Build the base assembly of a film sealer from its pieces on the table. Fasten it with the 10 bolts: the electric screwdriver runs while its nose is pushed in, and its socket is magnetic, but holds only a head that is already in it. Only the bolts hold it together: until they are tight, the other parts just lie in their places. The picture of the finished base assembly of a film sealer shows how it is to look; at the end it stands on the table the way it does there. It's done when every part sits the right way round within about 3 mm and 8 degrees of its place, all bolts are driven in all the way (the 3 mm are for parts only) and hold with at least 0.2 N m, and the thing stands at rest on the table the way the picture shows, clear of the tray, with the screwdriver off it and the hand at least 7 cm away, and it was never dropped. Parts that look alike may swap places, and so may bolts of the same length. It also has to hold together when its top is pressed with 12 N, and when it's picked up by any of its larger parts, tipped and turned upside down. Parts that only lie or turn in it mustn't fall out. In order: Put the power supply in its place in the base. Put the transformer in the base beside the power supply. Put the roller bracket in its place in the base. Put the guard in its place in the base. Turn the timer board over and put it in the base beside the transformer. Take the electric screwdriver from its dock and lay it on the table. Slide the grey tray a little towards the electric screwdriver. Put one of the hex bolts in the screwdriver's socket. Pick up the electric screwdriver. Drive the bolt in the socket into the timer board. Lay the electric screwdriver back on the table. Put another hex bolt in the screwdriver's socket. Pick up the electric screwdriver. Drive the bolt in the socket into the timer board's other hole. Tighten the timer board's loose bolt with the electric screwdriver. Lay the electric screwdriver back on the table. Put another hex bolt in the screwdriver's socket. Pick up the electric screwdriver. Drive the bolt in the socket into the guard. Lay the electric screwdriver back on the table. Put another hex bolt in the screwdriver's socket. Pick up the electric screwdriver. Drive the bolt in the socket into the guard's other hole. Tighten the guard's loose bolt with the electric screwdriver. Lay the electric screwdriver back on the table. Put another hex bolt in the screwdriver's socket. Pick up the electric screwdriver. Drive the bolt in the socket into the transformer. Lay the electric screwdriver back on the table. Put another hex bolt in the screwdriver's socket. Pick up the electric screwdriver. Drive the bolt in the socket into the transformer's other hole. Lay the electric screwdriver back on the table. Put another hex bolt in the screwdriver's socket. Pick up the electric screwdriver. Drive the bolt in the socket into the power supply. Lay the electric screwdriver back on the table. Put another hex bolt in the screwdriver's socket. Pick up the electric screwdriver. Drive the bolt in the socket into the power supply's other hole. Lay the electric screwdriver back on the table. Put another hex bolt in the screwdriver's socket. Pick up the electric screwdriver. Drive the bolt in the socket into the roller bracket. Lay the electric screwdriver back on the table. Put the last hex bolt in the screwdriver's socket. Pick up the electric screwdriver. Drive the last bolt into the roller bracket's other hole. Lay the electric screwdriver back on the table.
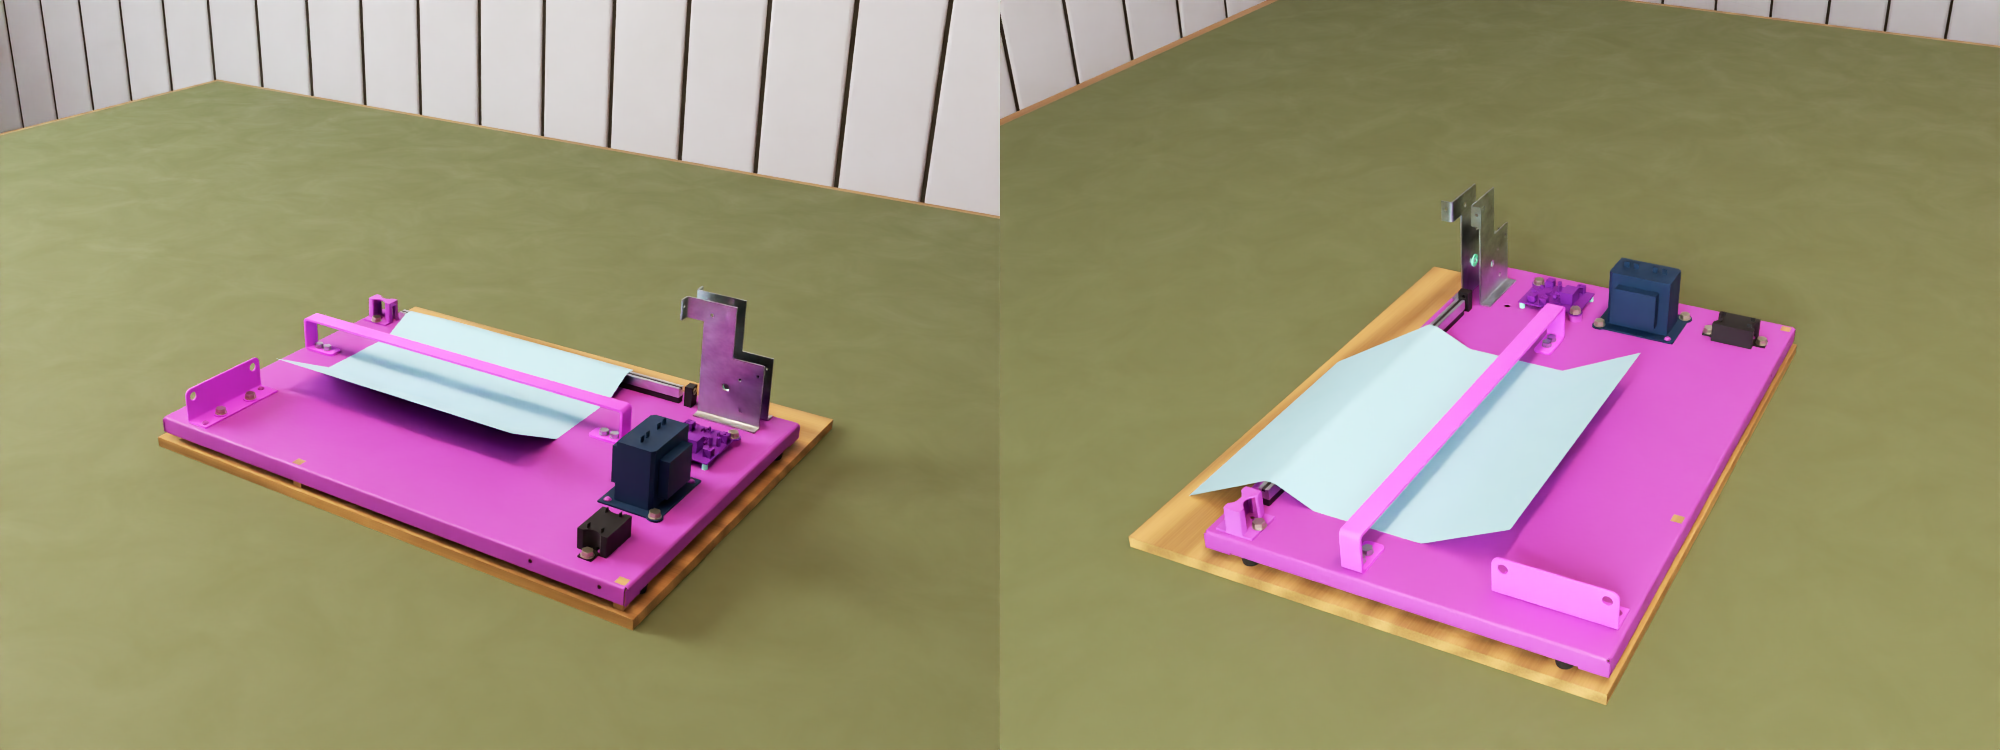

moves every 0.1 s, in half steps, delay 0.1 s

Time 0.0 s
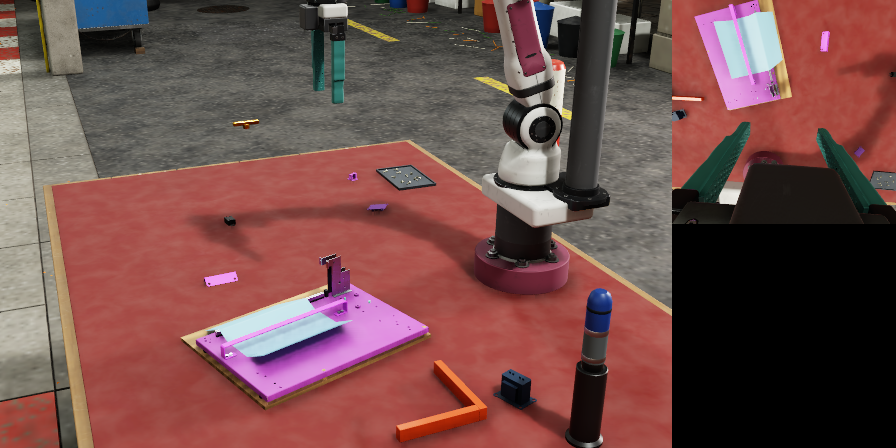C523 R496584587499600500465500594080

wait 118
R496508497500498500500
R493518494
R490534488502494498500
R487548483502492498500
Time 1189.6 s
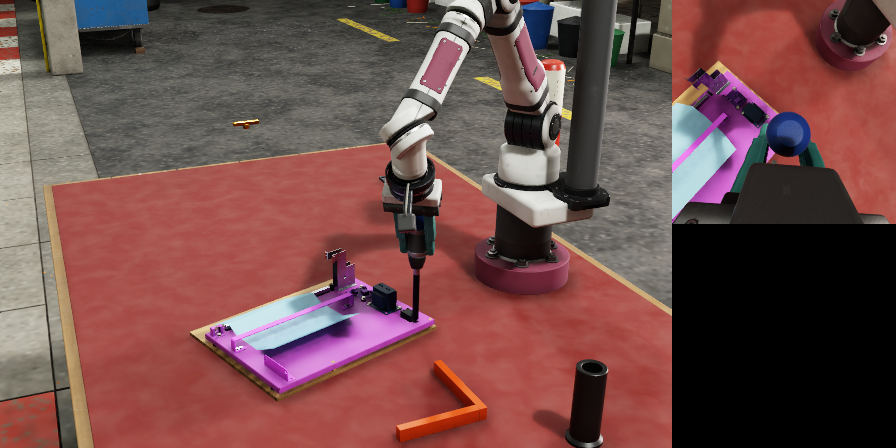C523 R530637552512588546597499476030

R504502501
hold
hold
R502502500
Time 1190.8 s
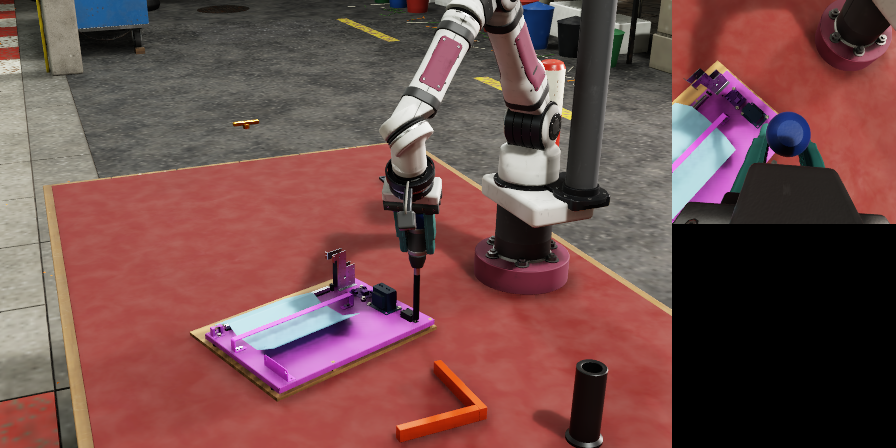C523 R530637553512589545597499476030

hold
hold
R500502500
R502502500
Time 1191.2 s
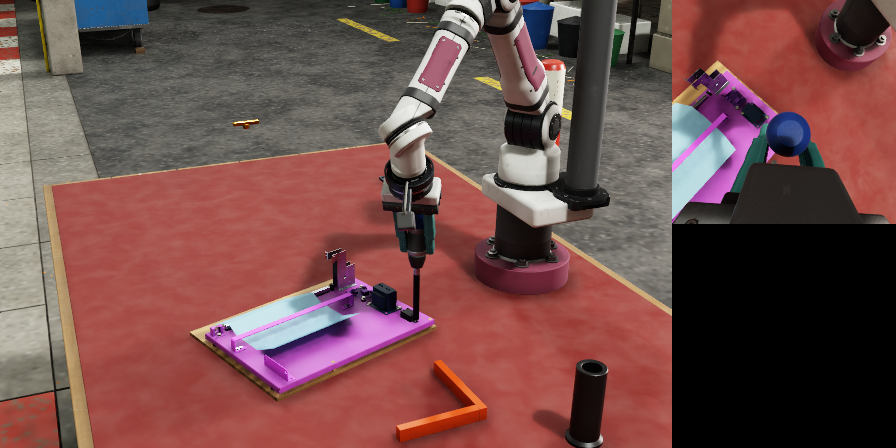C523 R530637553512588545597499475030

hold
R500502500
hold
hold
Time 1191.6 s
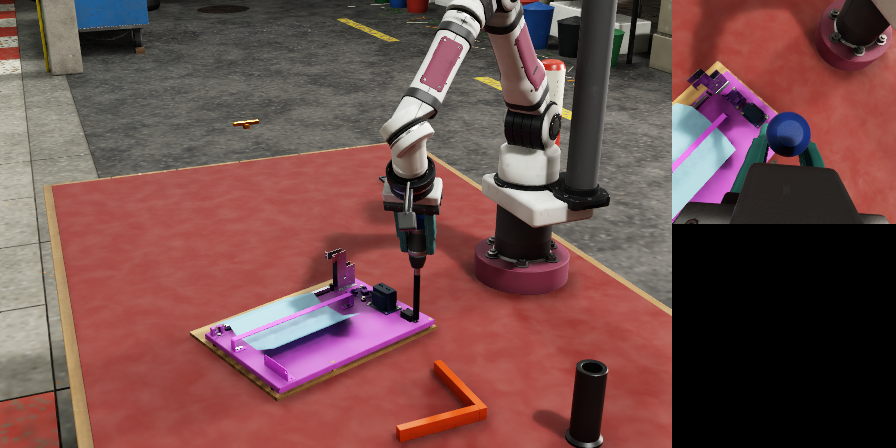C523 R530637553512588545597499475030

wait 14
R500498500
R500496500
R502496498
hold
R502500498
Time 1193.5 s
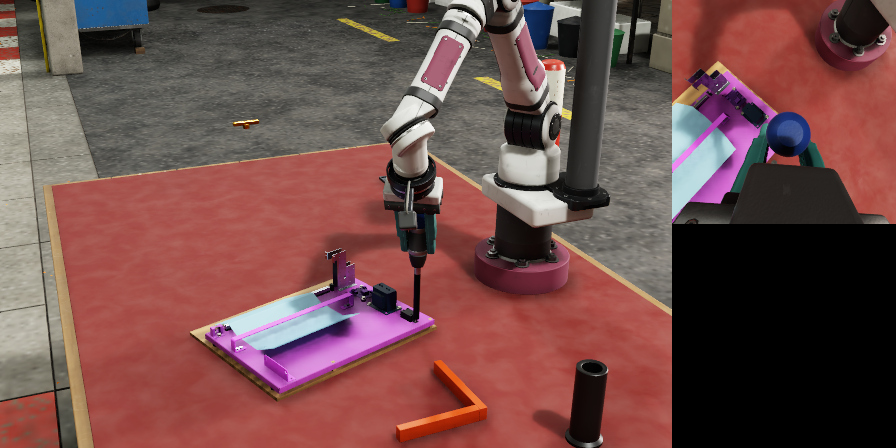C523 R531636552512588545597500476030

R502502500
R502502500
hold
R500502500
hold
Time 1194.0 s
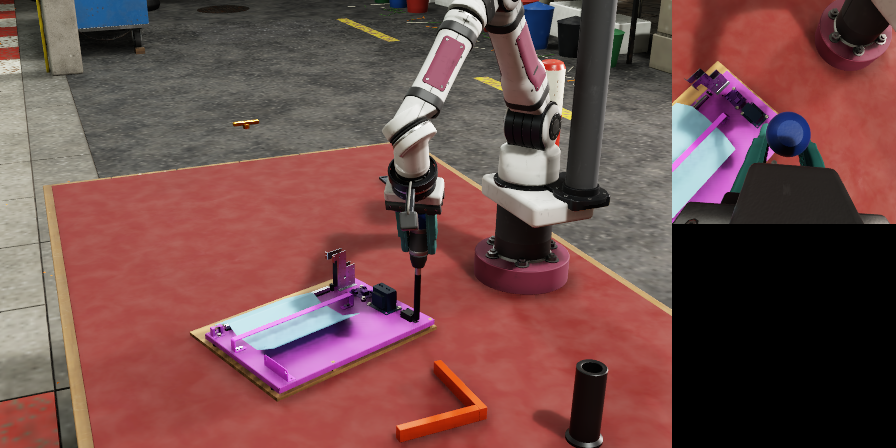C523 R531637552511588545597500476030

hold
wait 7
R500502502
hold
R498502502
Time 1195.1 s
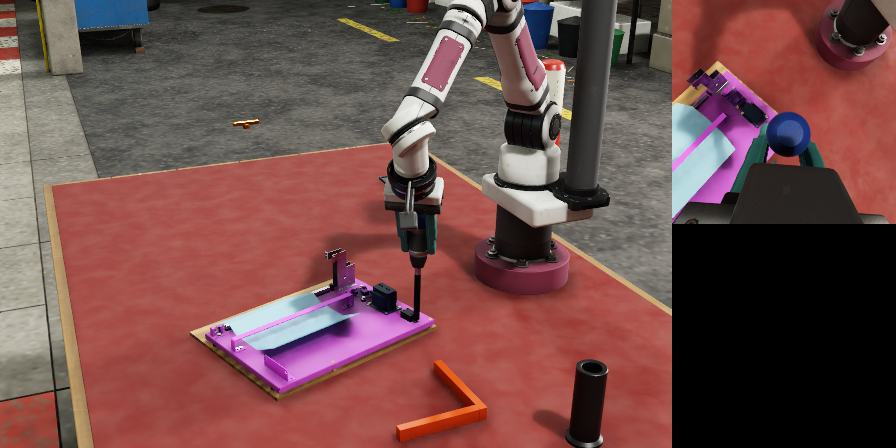C523 R531637552512589545597500475030

R497502504
hold
R498502502
hold
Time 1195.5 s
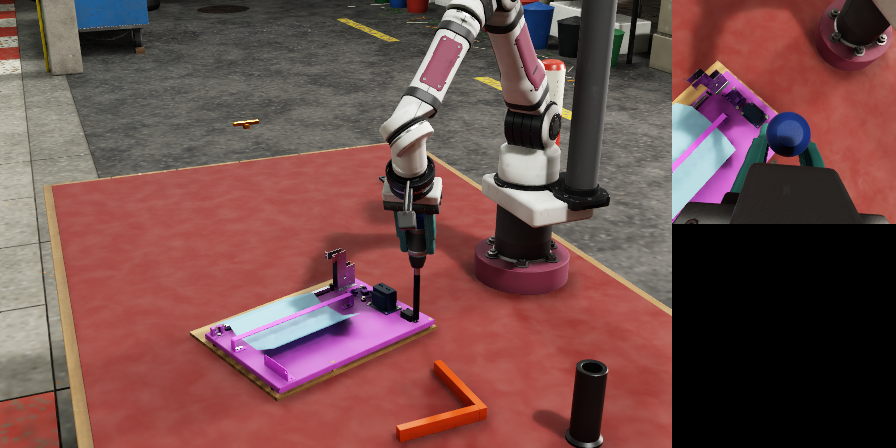C523 R530637553512589545597499476030

R496500501
hold
R496502499
R498502498
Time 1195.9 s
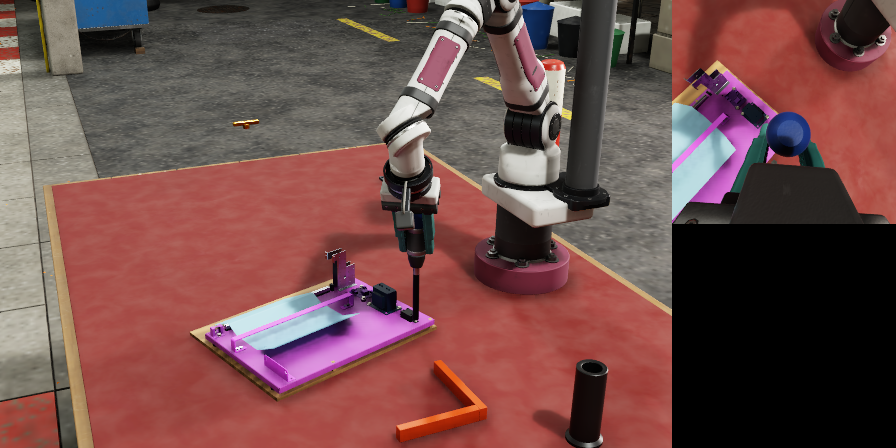C523 R530637553513588545597498475030

R500502498
R502502498
hold
hold
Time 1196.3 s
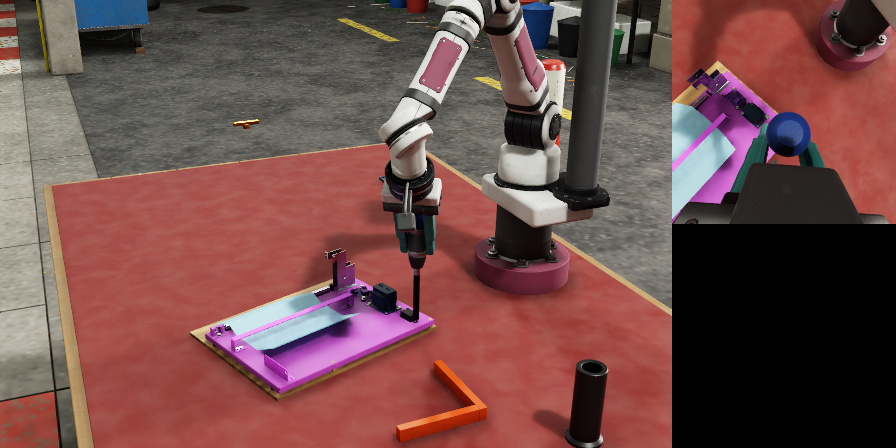C523 R530637552512588546597499476030

R502500498
hold
hold
R500500500
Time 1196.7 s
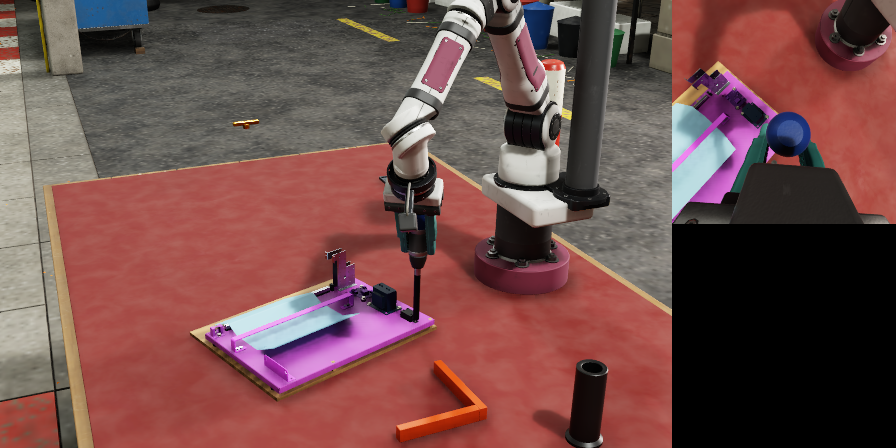C523 R531637552512588546597500476030

R500500502
R498502502
R498502502
R498502502
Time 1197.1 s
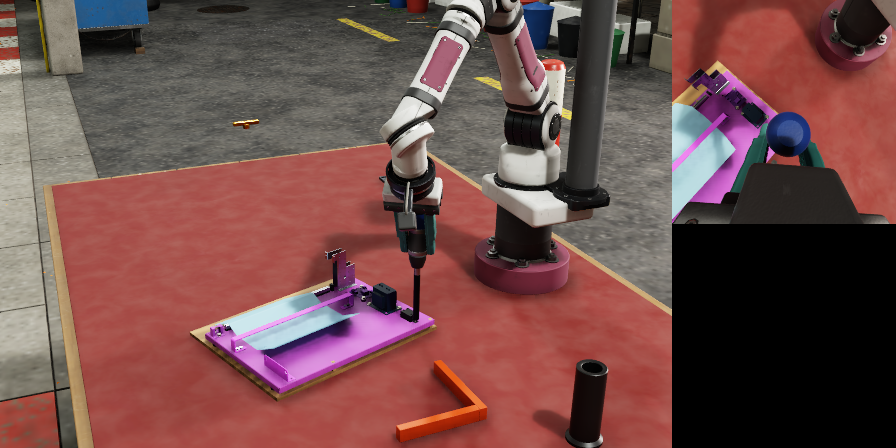C523 R530637553512588545597499475030

hold
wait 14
R498504502
hold
R498506502
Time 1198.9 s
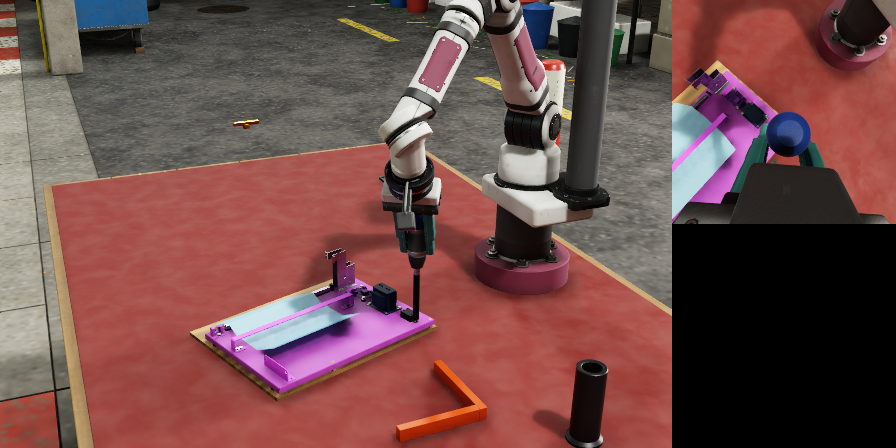C523 R530637553513588545597498475030

hold
hold
R500506502
hold
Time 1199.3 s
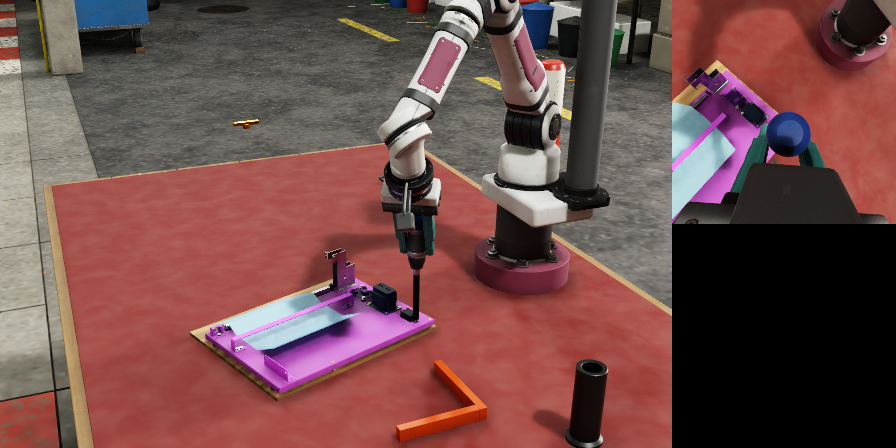C523 R530638553513588545597498475030

hold
hold
R498506502
hold
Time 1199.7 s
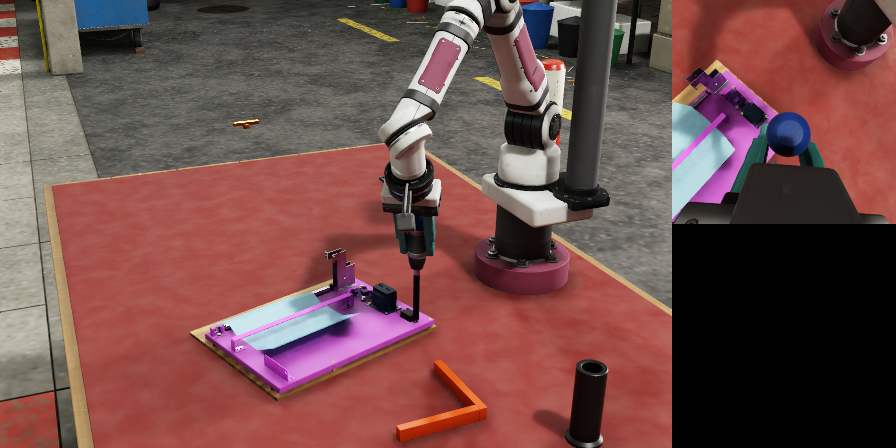C523 R530638553513588545597498475030

hold
R500506502
hold
hold
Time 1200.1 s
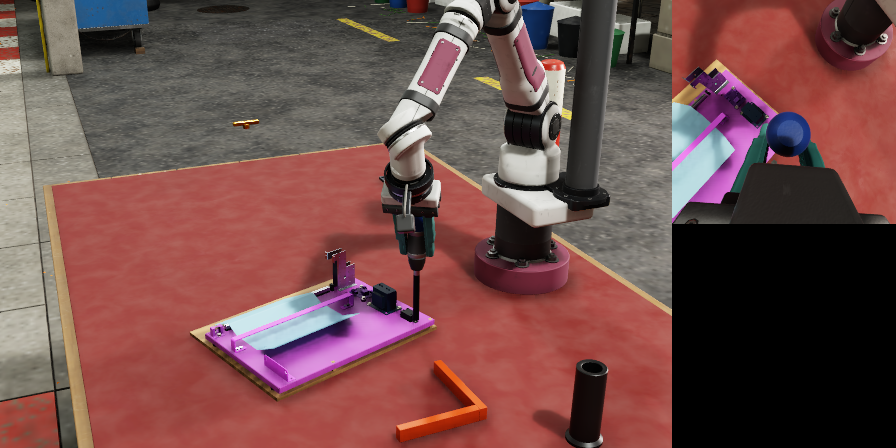C523 R530638553513588545597499476030

R498506502
hold
hold
hold
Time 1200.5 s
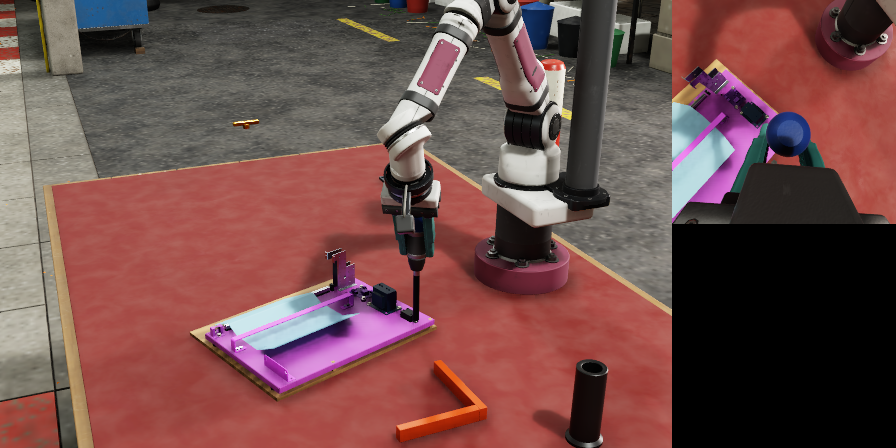C523 R530638553513588545597498475030

R500506502
hold
hold
R498506502
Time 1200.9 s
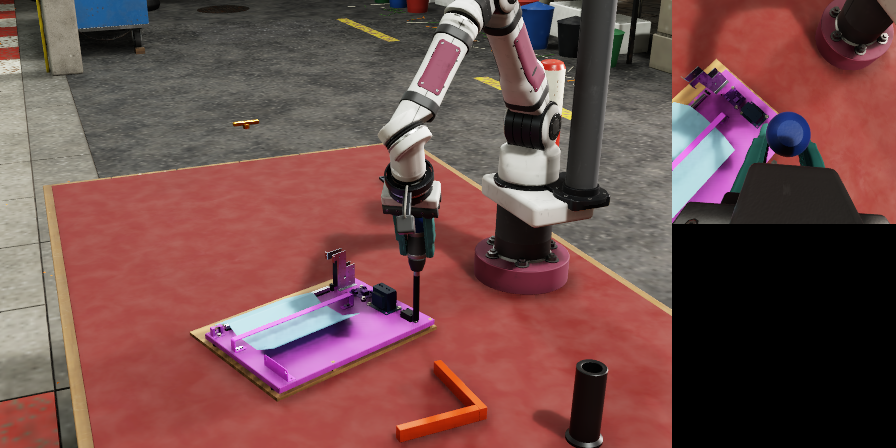C523 R530638553513588545597498476030

hold
hold
R500506502
hold
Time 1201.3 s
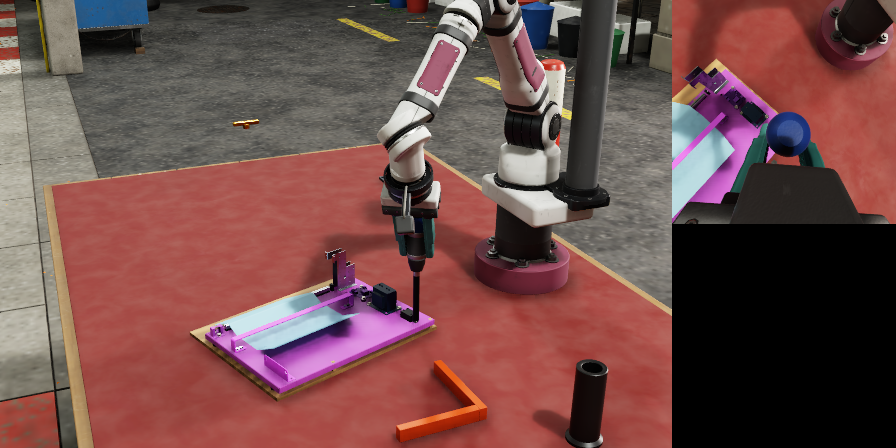C523 R530638553513588545597498475030

hold
hold
R498508502
hold
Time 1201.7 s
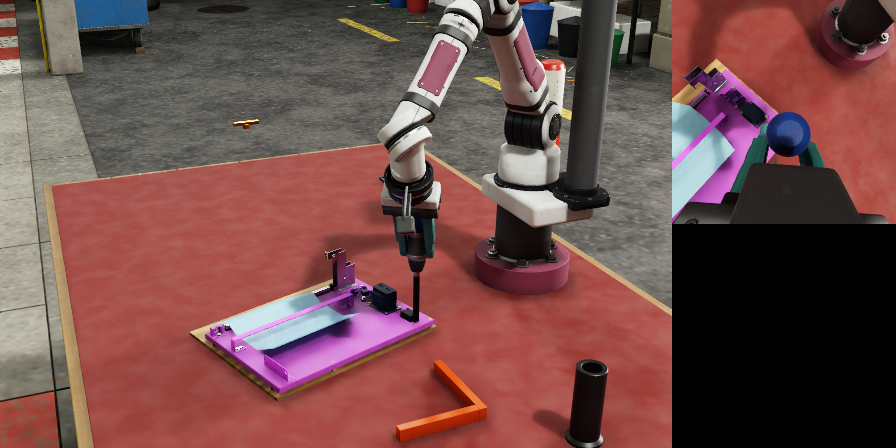C523 R530639553513588545597498475030

R500506502
R500506502
hold
hold
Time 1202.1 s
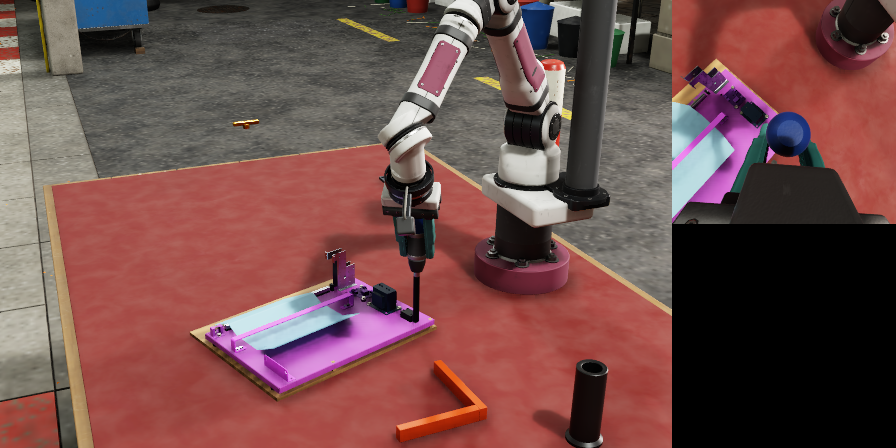C523 R530639553513588545597499475030

hold
hold
R498506502
hold
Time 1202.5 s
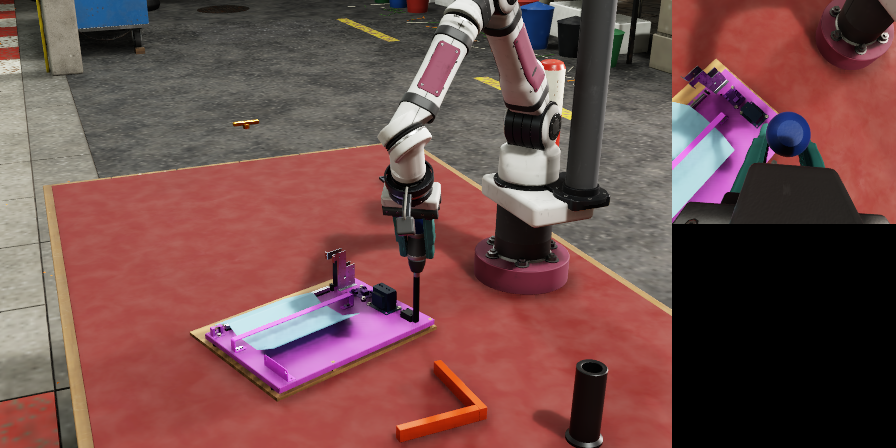C523 R530639553513588545597498477030

R500506502
hold
hold
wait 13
R498504502500498502500
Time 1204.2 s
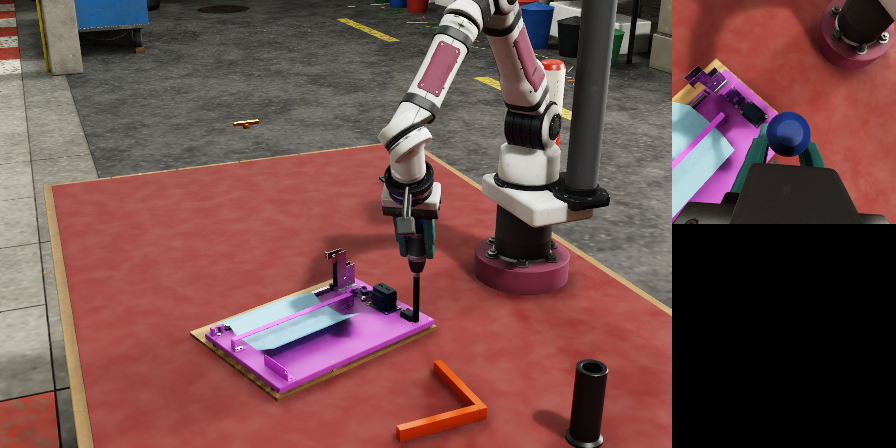C523 R530639553513588545597499475030

R498502502500494502500
R498498502502492502500
R498496502502494502500
R498498502500496502500
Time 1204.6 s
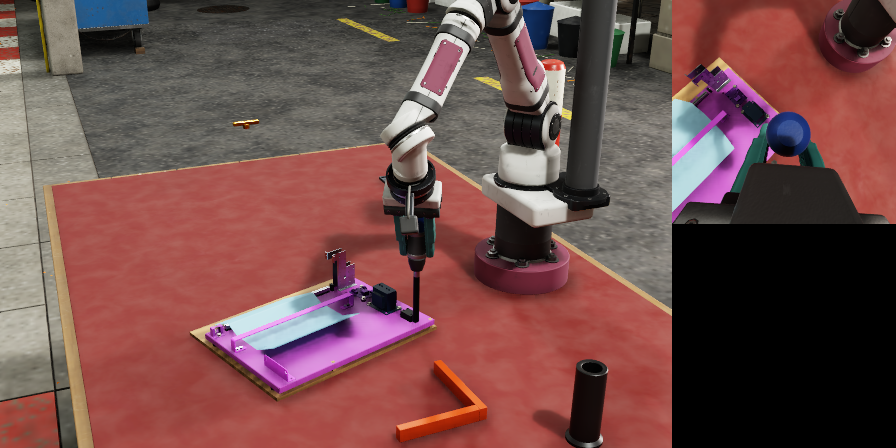C523 R530638553511588545598498480030

hold
R498500500
R498496500
R498494500
R500490500
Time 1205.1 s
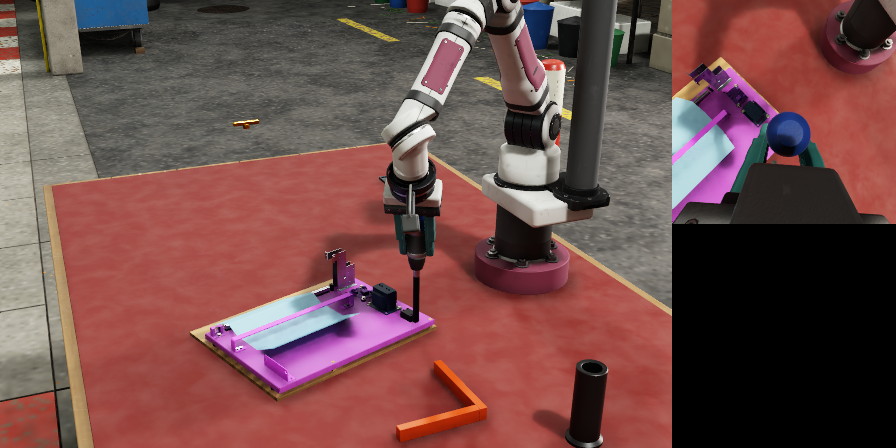C523 R530638553511588545598498480030

hold
R500496500
hold
hold
hold
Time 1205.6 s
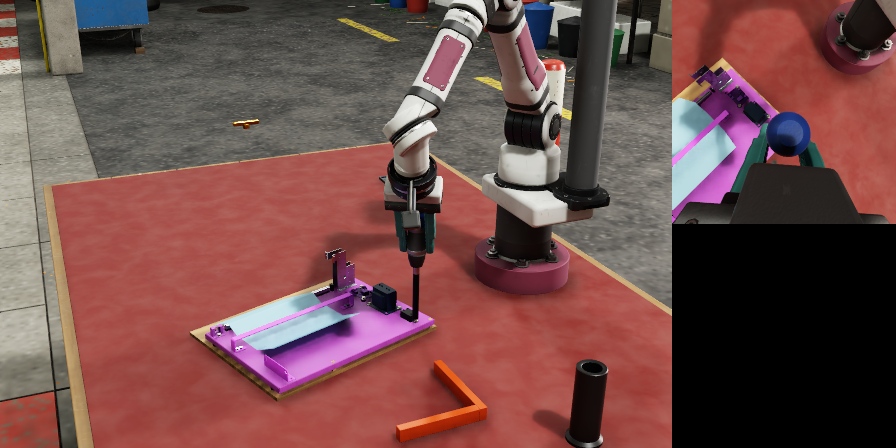C523 R530637553510589545598499480030

hold
R500498500502500502500
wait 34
R498496500
R500490500
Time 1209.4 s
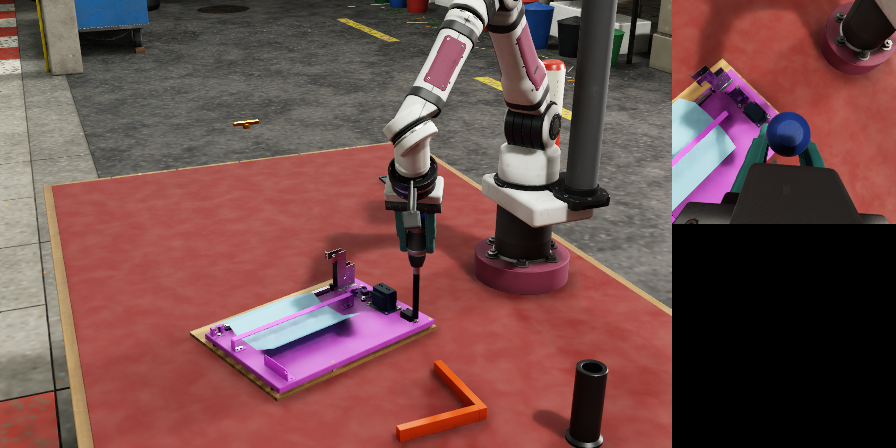C523 R530636553510588546598499480030

R500480500
R501470504500500500500
R500462512496502497500
R497456526495506495500
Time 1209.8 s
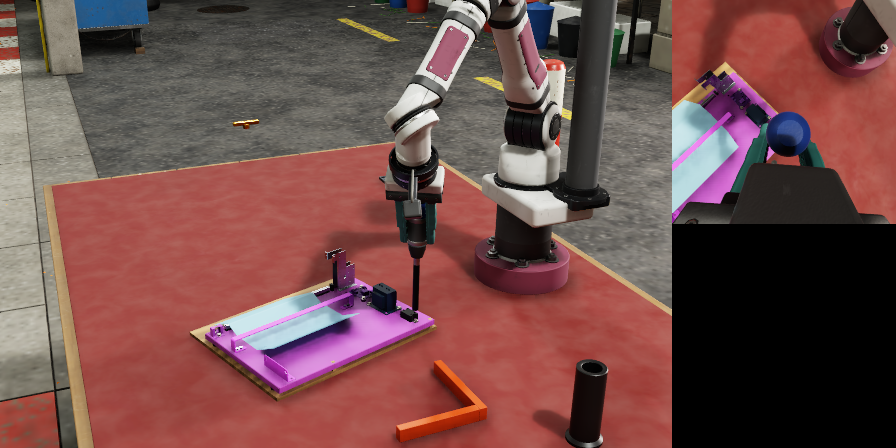C523 R530631554510589544598499480030

R493454542491510494500
R491456555486514491500
R484462568477518491500
R478468579471520492500
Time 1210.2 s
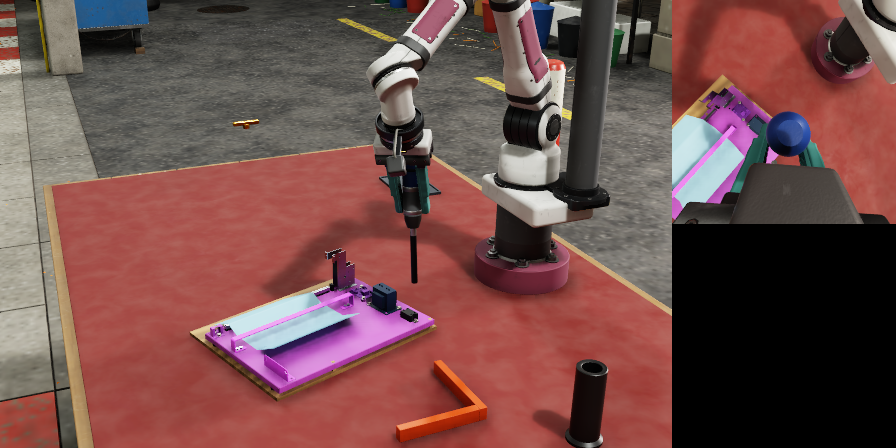C523 R528622565519593531595490471030

R476474587464522495500
R479480592460526498500
R483488592458528504500
R485496591457528512500
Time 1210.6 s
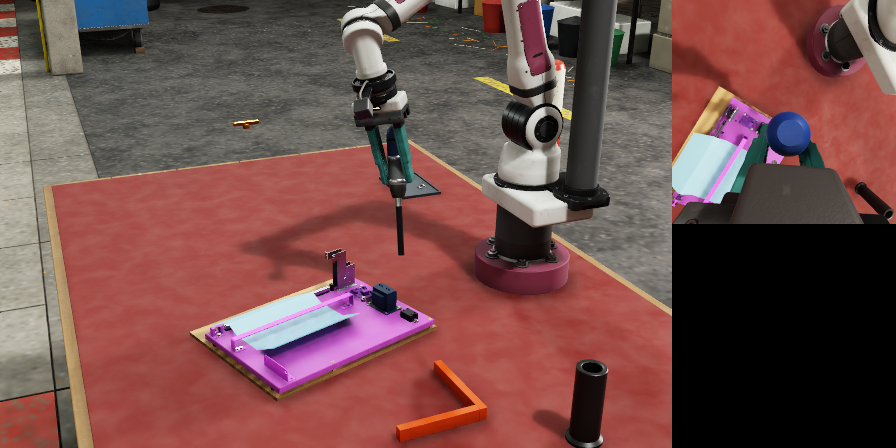C523 R523618584523597497589478459030

R485504591456530517500
R487510593457532522500
R491518594459534528500
R495528595464534534500
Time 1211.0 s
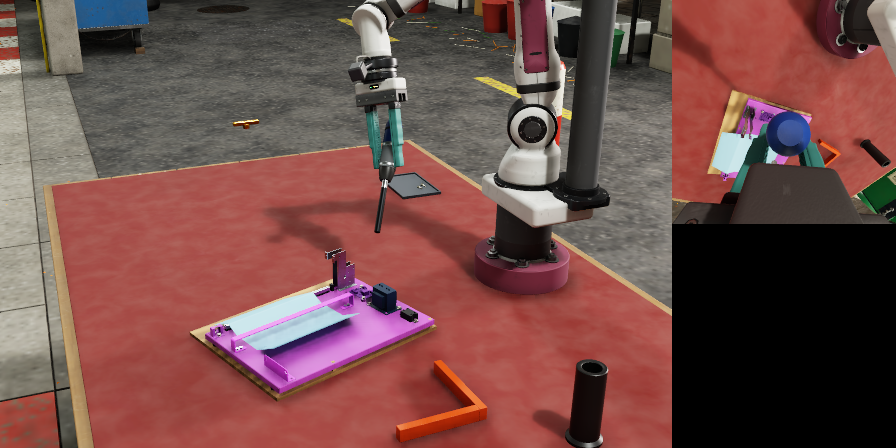C523 R520620606498590457581476446030

R496538591468536534500
R496544589474538536500
R498550589480538537500
R500554590484538538500
